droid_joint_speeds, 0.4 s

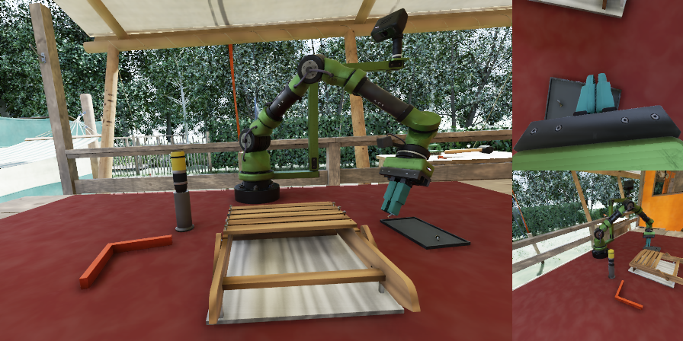R joints -46 47 19 84 -66 88 -63, 315 328 52, 24 -44 -87, -89 -46 -1, 6. Camera 864 39 243, -99 -4 -16, -4 100 -5

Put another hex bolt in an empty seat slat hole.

[0.49, -0.16, 0.11, 0.05, 0.64, -0.12, 0.75, 1.00]
